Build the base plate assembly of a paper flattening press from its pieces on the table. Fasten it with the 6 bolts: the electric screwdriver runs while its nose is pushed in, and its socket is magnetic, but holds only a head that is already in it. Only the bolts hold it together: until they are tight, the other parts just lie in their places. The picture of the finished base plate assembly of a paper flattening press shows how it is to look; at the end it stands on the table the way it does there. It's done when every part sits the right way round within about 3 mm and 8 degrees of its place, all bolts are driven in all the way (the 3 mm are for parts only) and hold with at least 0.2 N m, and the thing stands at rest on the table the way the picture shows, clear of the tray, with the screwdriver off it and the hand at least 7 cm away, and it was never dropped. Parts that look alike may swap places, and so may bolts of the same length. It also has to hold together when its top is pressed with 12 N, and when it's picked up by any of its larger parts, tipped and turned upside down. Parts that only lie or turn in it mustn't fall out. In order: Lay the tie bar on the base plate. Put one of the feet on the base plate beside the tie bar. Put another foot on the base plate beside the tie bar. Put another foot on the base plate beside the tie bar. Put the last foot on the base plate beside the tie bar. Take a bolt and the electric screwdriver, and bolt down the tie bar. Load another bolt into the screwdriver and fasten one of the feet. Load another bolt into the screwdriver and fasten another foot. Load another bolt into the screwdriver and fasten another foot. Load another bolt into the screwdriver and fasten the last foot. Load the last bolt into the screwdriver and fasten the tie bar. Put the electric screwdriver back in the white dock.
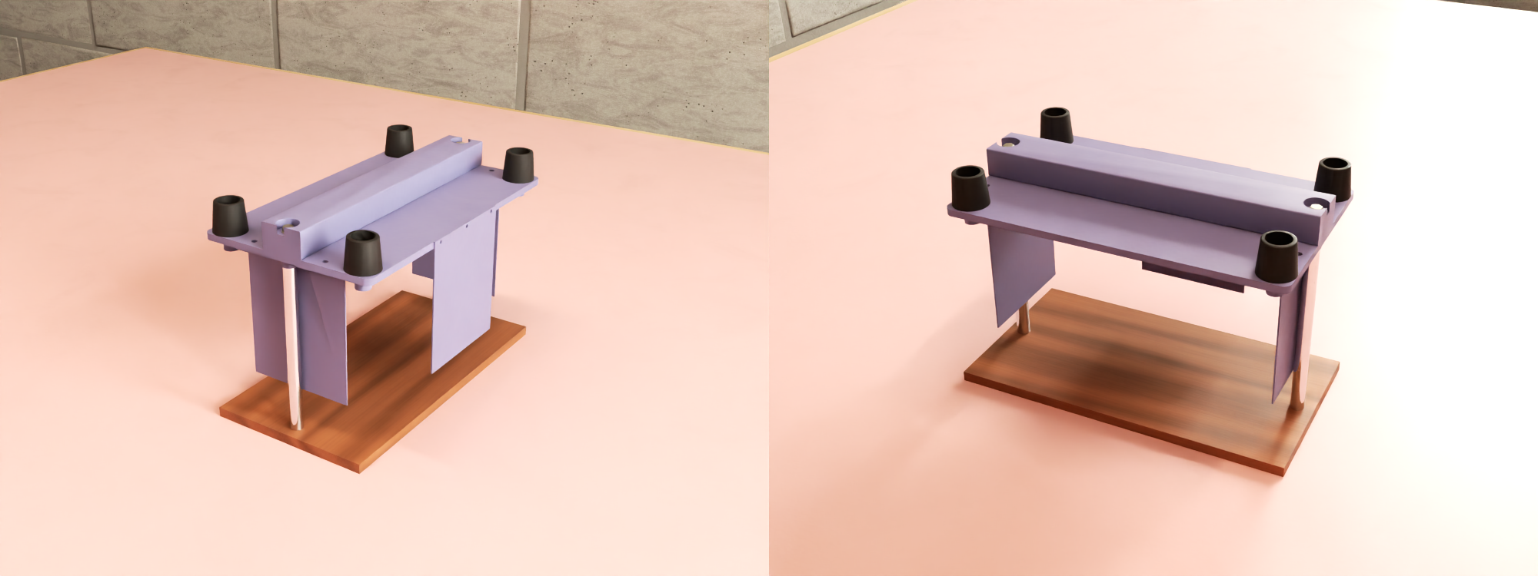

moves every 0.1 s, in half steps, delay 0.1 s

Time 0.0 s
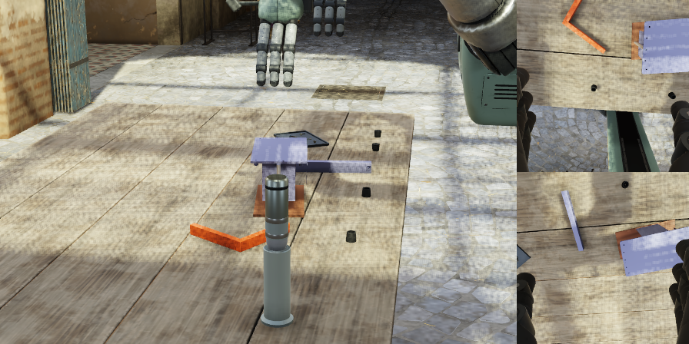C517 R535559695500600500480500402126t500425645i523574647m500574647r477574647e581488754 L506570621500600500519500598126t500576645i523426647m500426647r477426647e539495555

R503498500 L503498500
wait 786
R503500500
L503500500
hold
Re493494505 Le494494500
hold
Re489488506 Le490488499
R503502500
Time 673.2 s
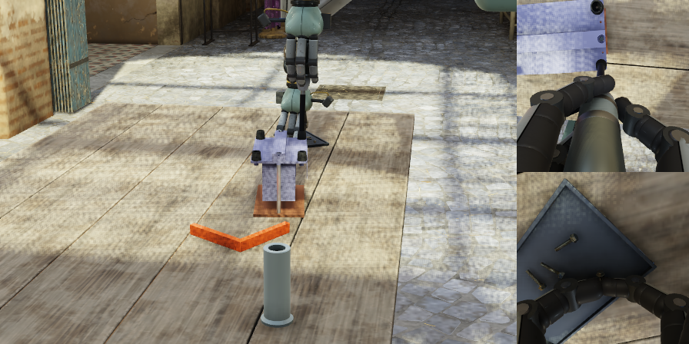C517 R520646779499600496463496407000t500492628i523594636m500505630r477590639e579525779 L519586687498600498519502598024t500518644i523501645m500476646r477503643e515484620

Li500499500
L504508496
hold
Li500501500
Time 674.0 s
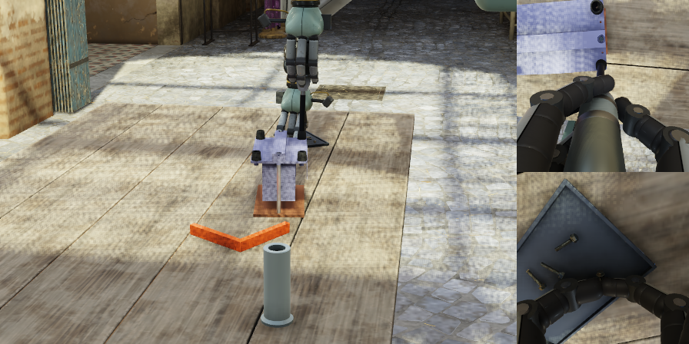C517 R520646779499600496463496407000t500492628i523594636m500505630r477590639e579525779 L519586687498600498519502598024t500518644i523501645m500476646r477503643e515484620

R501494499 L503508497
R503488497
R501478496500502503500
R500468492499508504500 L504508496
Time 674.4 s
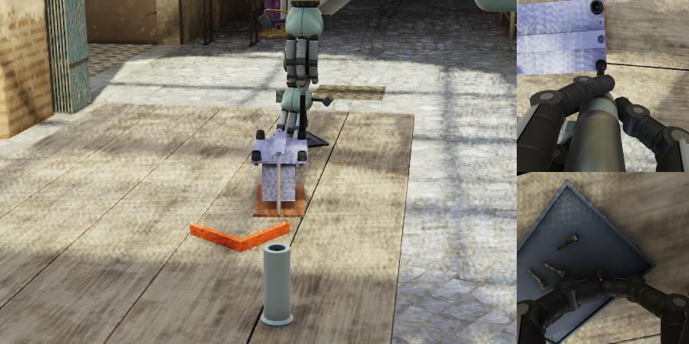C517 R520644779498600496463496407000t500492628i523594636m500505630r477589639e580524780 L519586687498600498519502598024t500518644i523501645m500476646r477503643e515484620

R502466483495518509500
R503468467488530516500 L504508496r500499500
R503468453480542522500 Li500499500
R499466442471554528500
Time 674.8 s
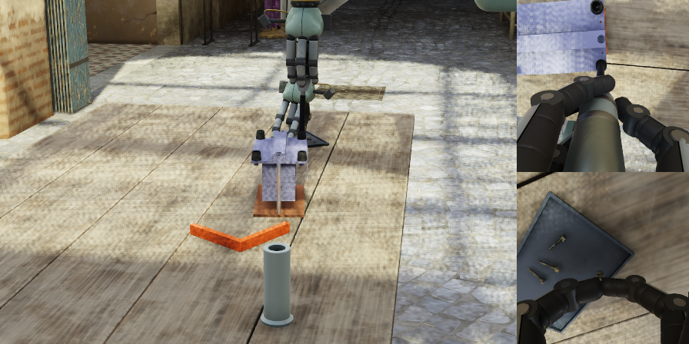C517 R520638774488599491448486415000t500492628i523594636m500505630r477589639e591521786 L519586687498600499519502598024t500518644i523501645m500476646r477503643e515484620

R499468436466560531500
R499470434460560528500 Lm500526490
R497470432456558527500
R497470432451558526500
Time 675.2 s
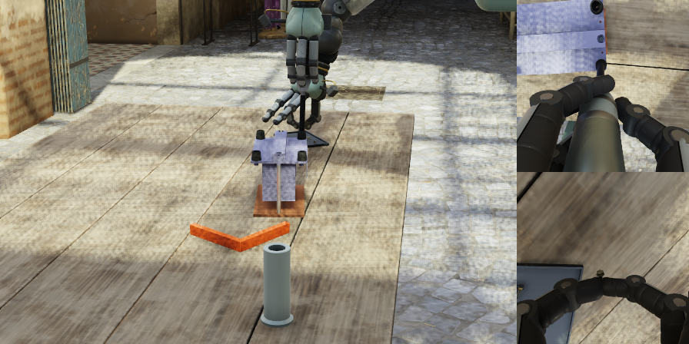C517 R519631760461589478424455453000t500492628i523594636m500505630r477589639e608521790 L519586687498600498519502598024t500518644i523501644m500476646r477503643e515484620

R497470432446554523500
R499470434441550522500
R500470432440546521500 Lt500483492
R499470428436544519500e513524495
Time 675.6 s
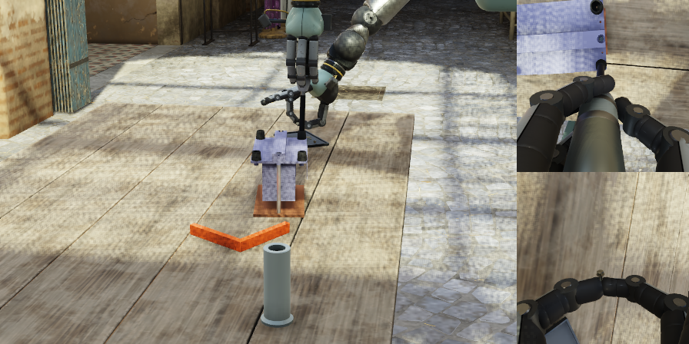C517 R518624746436569466425434507000t500492628i523595636m500505630r477589639e617523790 L519586687498600499519502598024t500518644i523501644m500476646r477503643e515484620

R497472429434538518500 Li500499501
R499476434434532515500
R502480436435528514500
R502480442440522512500
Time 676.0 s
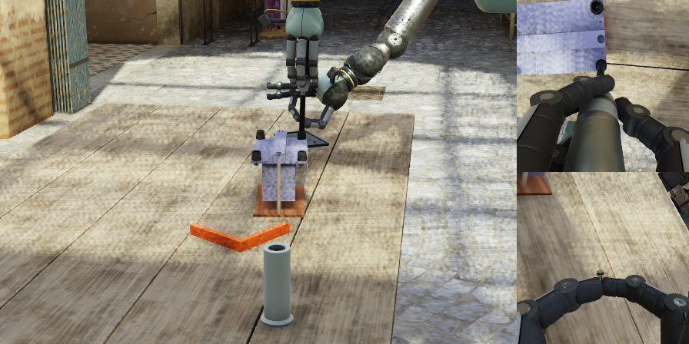C517 R517618731419543459441443557000t500492628i523595636m500505630r477589639e617531788 L519586687498600499519502598024t500518644i523501645m500476646r477503643e515485620

R501482452447516510500
R500488465463510507500
R501494479480506504500
R501496490492502503500
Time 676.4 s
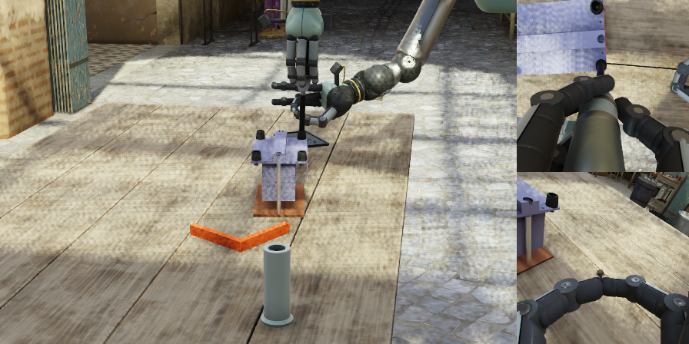C517 R517614723413523457451463579000t500492628i523595636m500505630r477589639e617539784 L519586687498600499519502598024t500518644i523501645m500476646r477503643e515485620

hold
hold
hold
Lt500483493
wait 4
L501504496
L501498496
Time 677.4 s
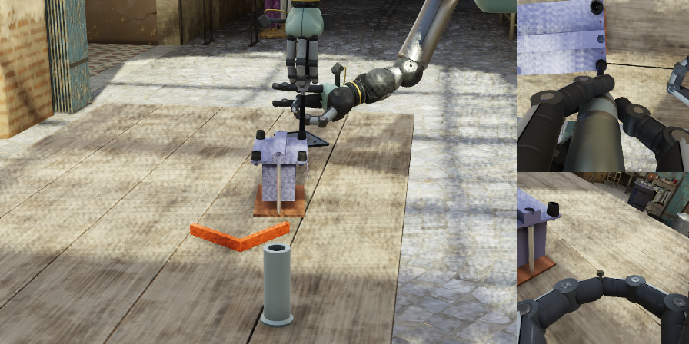C517 R517614722412521457452464580000t500492628i523595636m500505630r477589639e617540784 L519586687498600499519502598024t500518644i523501645m500476646r477503643e515485620

L501494496
L501494496
L503492497
L501488499
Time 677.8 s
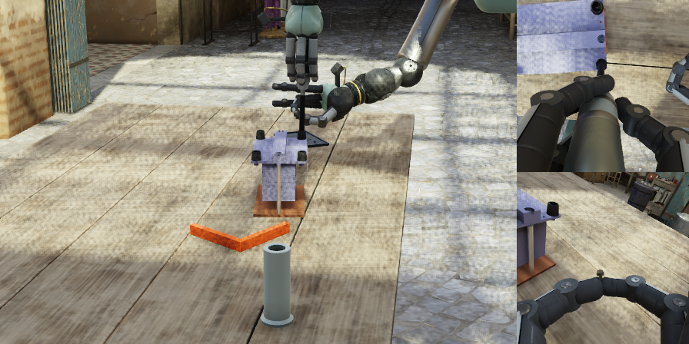C517 R516614722412521457452464580000t500492628i523595636m500505630r477589639e617540784 L519585686498600498519502598024t500518644i523501645m500476646r477503643e515484620

L501482499
L503480497
L506486497
L507490498
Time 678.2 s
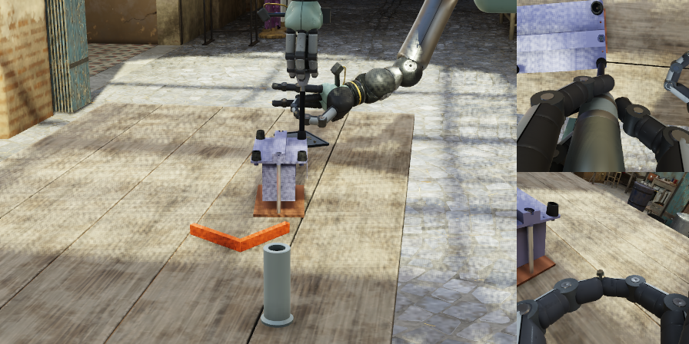C517 R517614722412521457452464580000t500492628i523595636m500505630r477589639e617540784 L519582687498600499519502598024t500518644i523501645m500476646r477503643e515482619

L507490501e505488507
L509490503
L507492501e506488508
Li500500499
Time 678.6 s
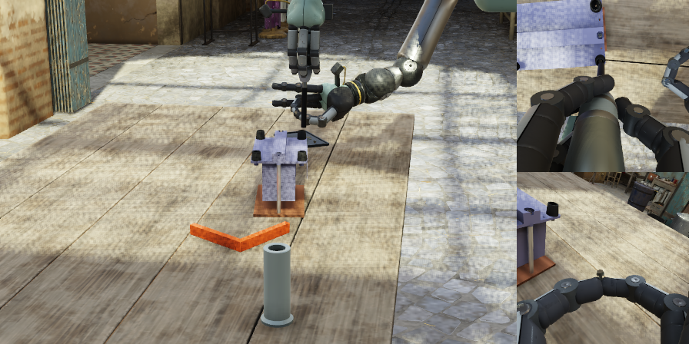C517 R516614722412521457452464580000t500492628i523595636m500505630r477589639e617540783 L521581687498600498519502598024t500518644i523501645m500476646r477503643e516480620

hold
hold
Li500499501
hold
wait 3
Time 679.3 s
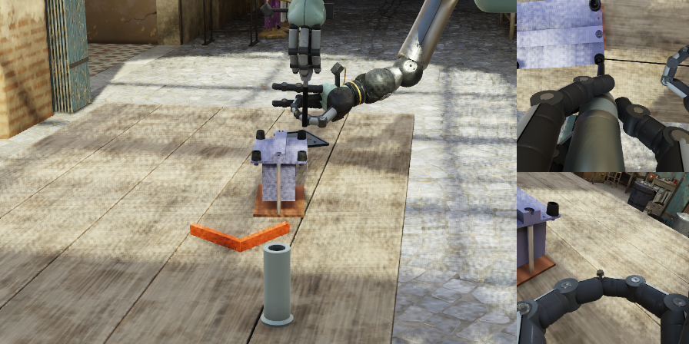C517 R516614722412521457452464580000t500492628i523595636m500505630r477589639e617540784 L521581687498600498519502598024t500518644i523501645m500476646r477503643e516480620

hold
Lr500499501
hold
hold
hold
hold
Lr500500499
hold
hold
Lr500500501
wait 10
Lr500500499
hold
hold
hold
hold
Lr500500501
hold
hold
hold
Lr500500499
hold
hold
hold
hold
Lr500500501
hold
hold
hold
hold
Lr500500499
hold
hold
hold
hold
hold
Lr500500501
hold
hold
hold
Lr500500499
hold
hold
hold
hold
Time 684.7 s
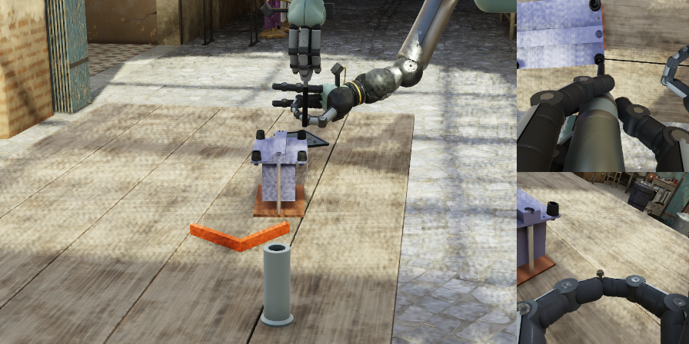C517 R516614722412521457452464580000t500492628i523595636m500505630r477589639e617540784 L521581687498600498519502598024t500518644i523501645m500476646r477503643e516480620

Lr500500501
hold
hold
hold
Lr500500499
hold
hold
hold
Lr500500501
hold
hold
hold
Lr500500499
hold
hold
hold
hold
Lr500500501
hold
hold
hold
Lr500500499
hold
hold
hold
hold
Lr500500501
hold
hold
hold
Lt500482492r500500499
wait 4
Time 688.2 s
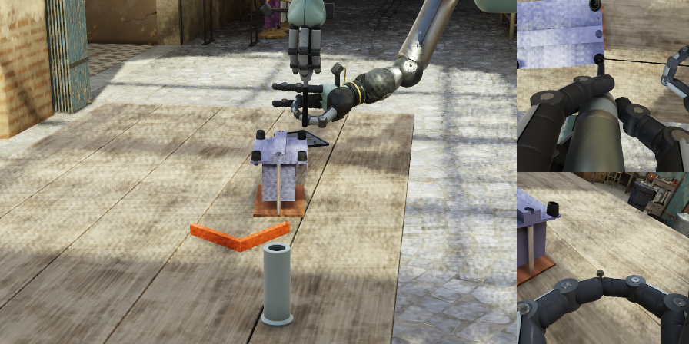C517 R516614722412521457452464580000t500492628i523595636m500505630r477589639e617540784 L521581687498600498519502598024t500518644i523501645m500476646r477503643e516480620

Lr500500501
hold
hold
hold
Lr500500499
hold
hold
hold
hold
Lr500500501
hold
hold
hold
Lr500500499
hold
hold
hold
hold
Lr500500501
hold
hold
hold
Lr500500499
hold
hold
hold
Lr500500501
hold
hold
hold
Lr500500499
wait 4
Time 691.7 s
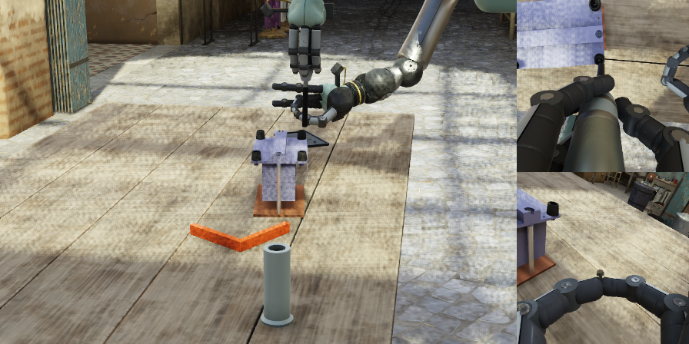C517 R516614722412521457452464580000t500492628i523595636m500505630r477589639e617540784 L521581687498600498519502598024t500518644i523501645m500476646r477503643e516480620

hold
Lr500500501
hold
hold
hold
Lr500500499
hold
hold
hold
hold
Lr500500501
hold
hold
hold
Lr500500499
hold
hold
hold
Lr500500501
hold
hold
hold
Lr500500499
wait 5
L501494499r500500501
L501492499
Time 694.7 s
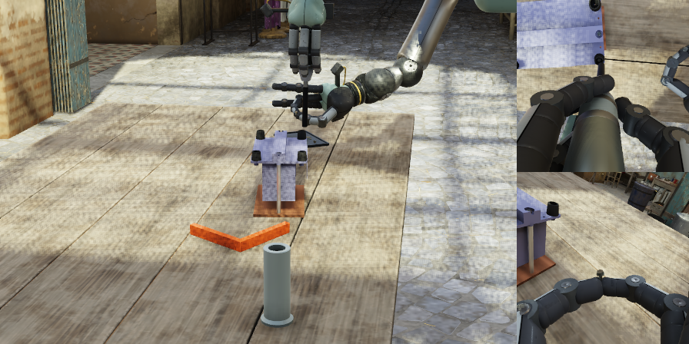C517 R516614722412521457452464580000t500492628i523595636m500505630r477589639e617540784 L521581687498600498519502598024t500518644i523501645m500476646r477503643e516480620

L503488500503498500500
L502486510510492501500
L499484521517486499500r500500499
L497486533525480496500
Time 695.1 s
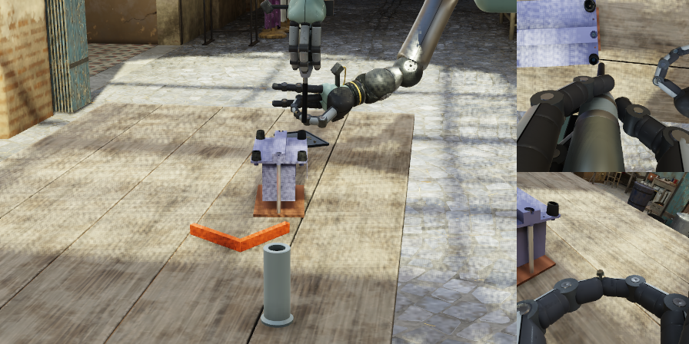C517 R517614722412521457452464580000t500492628i523595636m500505630r477589639e617540784 L521578690498600505514495599024t500518644i523501645m500476646r477503644e515480618

L496488545531474496500
L496492551535472494500
L498494552537472493500
L499498543530478495500r500500501
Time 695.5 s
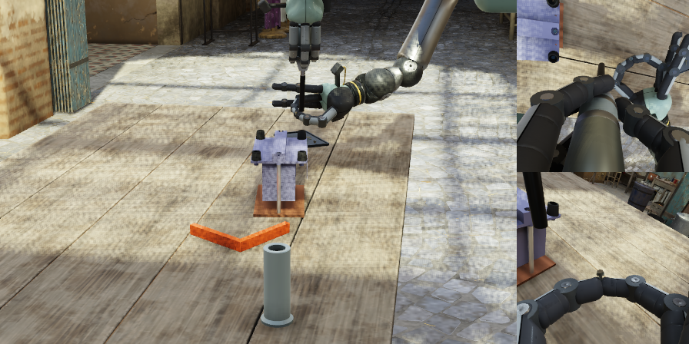C517 R516614722412522457452464580000t500492628i523595636m500505630r477589639e617540784 L520577702499596529493471595024t500518644i523501645m500476646r477503643e512487610

L500502530521484495500
L502506515511492497500
L500504506506496500500
L501500501r500500499
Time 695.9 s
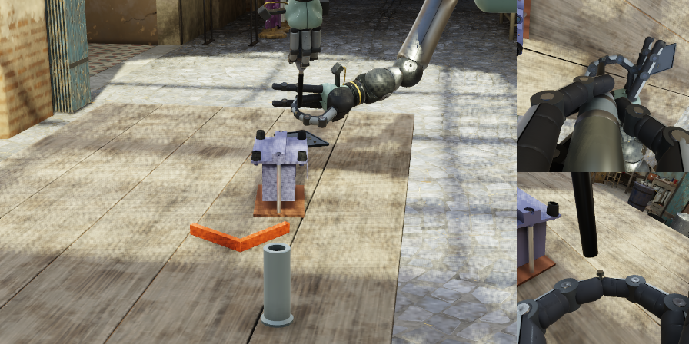C517 R516614722412521457452464580000t500492628i523595636m500505630r477589639e617540784 L519579707499592538485462591024t500518644i523501645m500476646r477503644e511491608

L503498497
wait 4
Lr500500501
hold
hold
hold
Lr500500499
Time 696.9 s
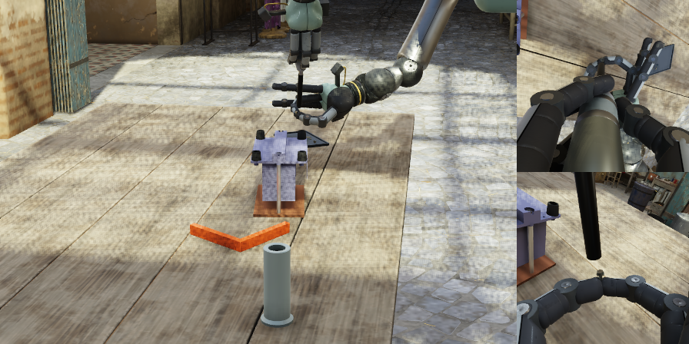C517 R516614722412521457452464580000t500492628i523595636m500505630r477589639e617540784 L519579707498592539485461591024t500518644i523501645m500476646r477503644e510492608

hold
hold
hold
hold
hold
Lr500500501
hold
hold
hold
hold
Lr500500499
hold
hold
hold
hold
hold
hold
hold
hold
Lr500499501
hold
Li500500499
hold
hold
Li500499501r500501500
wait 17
Lr500500499
hold
hold
hold
hold
hold
hold
hold
hold
hold
hold
hold
hold
Lr500500501
hold
hold
hold
Lr500500499
hold
hold
hold
hold
hold
Lr500500501
hold
hold
R504494496
R504490493500502500500 Lr500500499
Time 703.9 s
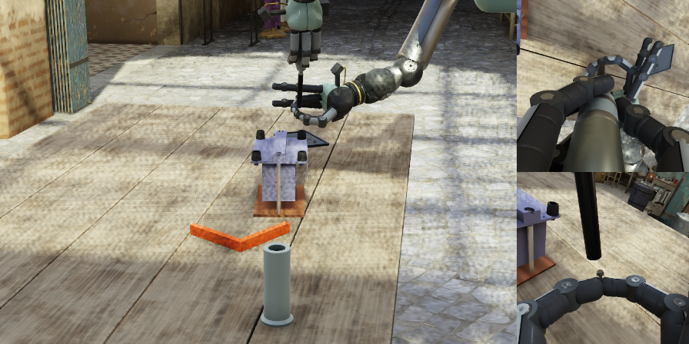C517 R517614722412521457452464580000t500492628i523595636m500505630r477589639e618540784 L519579707498592539485461591024t500518644i523501645m500476646r477503644e510492608

R505486491
R507484493501502501500
R505486494
R503490494
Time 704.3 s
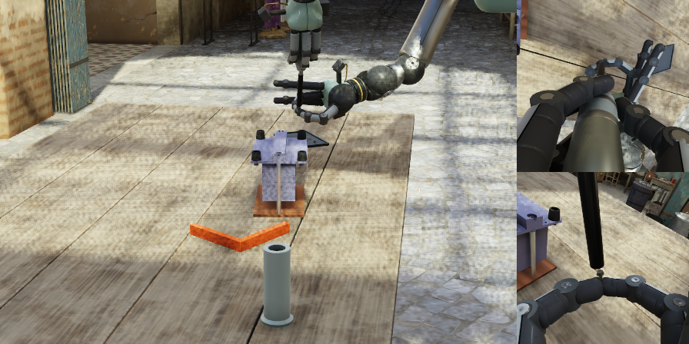C517 R517611721412521458453464580000t500492628i523595636m500505630r477589639e618539784 L519579707498592539485461591024t500518644i523501645m500476646r477503643e510492608

Lr500500501
hold
hold
hold
Lr500500499
hold
hold
hold
hold
Lr500500501
hold
hold
hold
Lr500500499
hold
hold
hold
hold
Lr500500501
hold
hold
hold
hold
Lr500500499
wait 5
Lr500500501
hold
hold
hold
Lr500500499
hold
hold
hold
hold
Lr500500501
R503496497
hold
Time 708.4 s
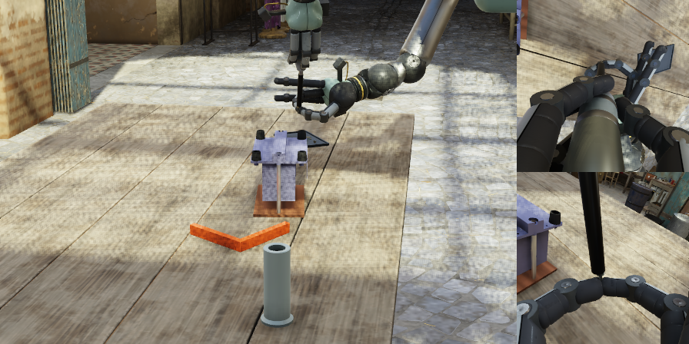C517 R517611721412521458453463580000t500492628i523595636m500505630r477589639e619538784 L519579707498592539485461591024t500518644i523501645m500476646r477503643e510492608

R503496497
R501494496 Lr500500499
R501494499500498500500
hold
